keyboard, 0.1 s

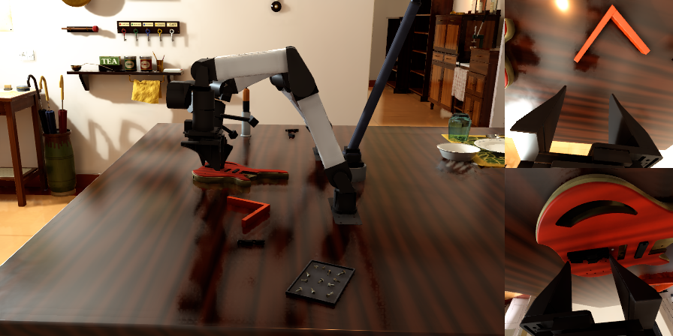R -127 463 1610, -15 93 -34, 93 1 -37, 66. L -86 374 1306, -3 100 -2, -5 -2 -100, 75. Camera 1262, 0 28 96, 100 -1 0

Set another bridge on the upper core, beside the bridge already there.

R> a1
